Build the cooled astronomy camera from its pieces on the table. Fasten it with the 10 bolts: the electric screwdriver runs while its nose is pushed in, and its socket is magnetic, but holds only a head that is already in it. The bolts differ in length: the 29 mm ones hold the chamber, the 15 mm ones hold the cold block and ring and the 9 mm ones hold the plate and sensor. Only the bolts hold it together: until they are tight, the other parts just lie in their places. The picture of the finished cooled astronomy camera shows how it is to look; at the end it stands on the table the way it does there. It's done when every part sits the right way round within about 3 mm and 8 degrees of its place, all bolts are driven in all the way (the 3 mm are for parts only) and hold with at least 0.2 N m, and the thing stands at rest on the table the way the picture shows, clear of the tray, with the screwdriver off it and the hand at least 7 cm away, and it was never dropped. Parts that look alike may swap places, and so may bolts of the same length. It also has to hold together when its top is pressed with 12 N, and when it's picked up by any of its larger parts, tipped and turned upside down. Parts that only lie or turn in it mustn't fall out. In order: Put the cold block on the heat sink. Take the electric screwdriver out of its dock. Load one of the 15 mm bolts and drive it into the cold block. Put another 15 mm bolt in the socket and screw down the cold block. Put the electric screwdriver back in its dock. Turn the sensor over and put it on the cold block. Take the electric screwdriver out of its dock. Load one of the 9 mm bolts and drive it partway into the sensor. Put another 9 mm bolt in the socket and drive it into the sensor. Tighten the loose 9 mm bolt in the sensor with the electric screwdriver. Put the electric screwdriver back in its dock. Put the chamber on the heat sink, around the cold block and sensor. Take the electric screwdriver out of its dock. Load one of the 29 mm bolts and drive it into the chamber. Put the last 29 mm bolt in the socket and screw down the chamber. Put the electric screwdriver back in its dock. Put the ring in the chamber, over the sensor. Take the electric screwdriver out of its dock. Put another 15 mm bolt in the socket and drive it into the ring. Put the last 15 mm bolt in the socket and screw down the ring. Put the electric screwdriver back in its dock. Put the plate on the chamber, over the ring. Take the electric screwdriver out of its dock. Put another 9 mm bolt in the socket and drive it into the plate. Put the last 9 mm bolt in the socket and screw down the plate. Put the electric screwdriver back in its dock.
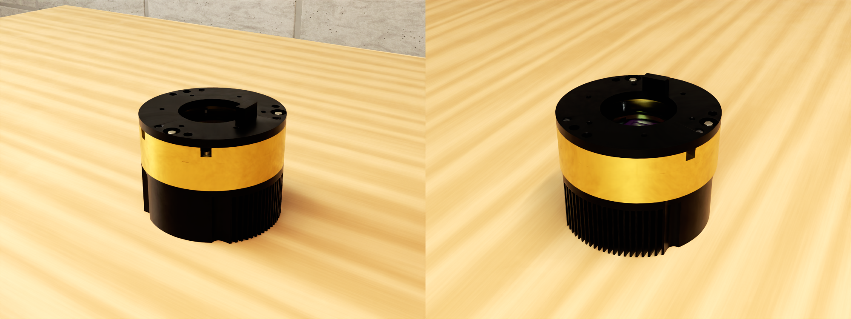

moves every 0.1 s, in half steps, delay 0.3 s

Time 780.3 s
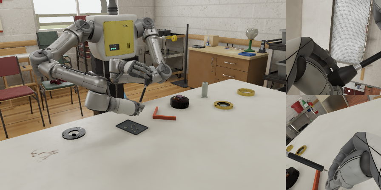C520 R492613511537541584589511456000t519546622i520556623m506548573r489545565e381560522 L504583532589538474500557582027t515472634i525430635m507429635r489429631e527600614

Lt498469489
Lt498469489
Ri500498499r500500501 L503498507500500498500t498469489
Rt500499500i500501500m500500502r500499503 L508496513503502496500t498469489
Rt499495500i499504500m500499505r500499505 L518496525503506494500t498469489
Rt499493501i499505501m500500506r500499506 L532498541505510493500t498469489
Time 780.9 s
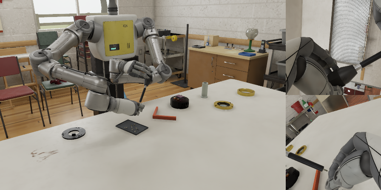C520 R492613511537541584589511456000t519546622i520556623m506548573r489545565e381560522 L504583532589538474500557582027t515472634i525430635m507429635r489429631e527600614

Rm500499504 L548502558510514487500t498469489e578504546
Rm500500503r500500502 L558506572513518484500t498469489e592510571
R507498507500498500500t500499500i500501500 L564510581513522482500t498469489e590520597
R516502515500496500500 L568512583515522480500t498469489
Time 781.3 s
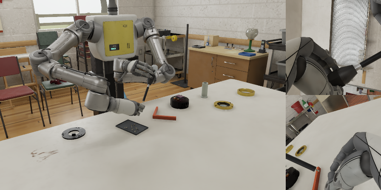C520 R492613511537540584589511456000t518540622i519561624m507547579r489543571e381560522 L511583539589534469510552585027t515472634i525430635m507429635r489429631e538602621

R528506527500492500500 L570510584515520480500t498469489
R545510539498488500500 L568508583515520480500t498469489e609464608
R559516552498486500500 L568508583515522480500t498469489
R567518561498482500500 L570508586514522478500t498469489e607430622
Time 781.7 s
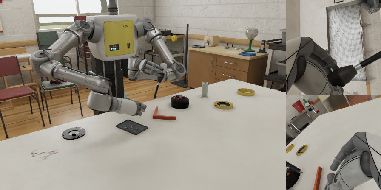C520 R494613512535540584590511457000t518539622i519562624m507547580r489544572e382560522 L523585554587526459528542586027t515472634i525430635m507429635r489429631e553604637

R573520566498480500500 L572508586513522480500t498469489
R575518564498480502500 L572508582515522480500t498469489
R575518564498482502500e588518504 L570508582515522480500t498469489e574378635
R573518564498482500500 L568510581515522480500t498469489m500508497
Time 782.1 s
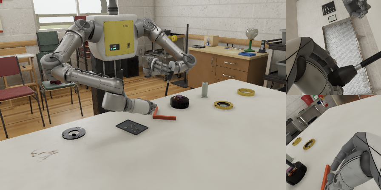C520 R508618525523541588595510470000t518539622i519562624m507547581r489544572e397566521 L539587573582518445550525583027t515472634i525430635m507429635r489429631e581589669

R569520561498482500500 L565512577515520482500t498469489
R560518556498484500500e585514515 L559516566513518484500t498469489e519376600
R548514546498486500500 L547518550510514485500t498469489
R533508533498490500500 L532520531508510489500t498469489
